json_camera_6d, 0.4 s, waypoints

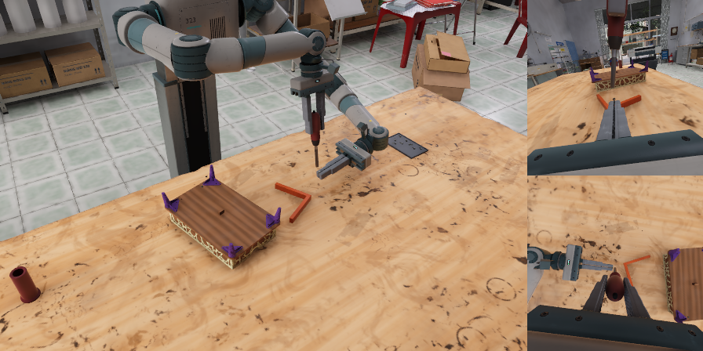R 159 -148 1305, 11 88 47, -83 34 -43, 35. L 192 -4 1403, -81 49 -31, -56 -51 65, 2. Base. Camera 1684, 0 -79 -62
{"right": {"position": [0.159, -0.148, 1.305], "rotation": [0.539, 0.343, -0.769, -0.835, 0.337, -0.435], "gripper": 0.035}, "left": {"position": [0.192, -0.004, 1.403], "rotation": [-0.160, -0.707, -0.689, -0.559, -0.511, 0.653], "gripper": 0.002}, "base": [0.000, 0.000, 0.000]}

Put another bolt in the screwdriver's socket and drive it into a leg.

{"right": {"position": [0.152, -0.153, 1.308], "rotation": [0.534, 0.320, -0.783, -0.836, 0.340, -0.431], "gripper": 0.000}, "left": {"position": [0.192, -0.004, 1.403], "rotation": [-0.160, -0.707, -0.689, -0.559, -0.511, 0.653], "gripper": 0.000}, "base": [0.000, 0.000, 0.000]}
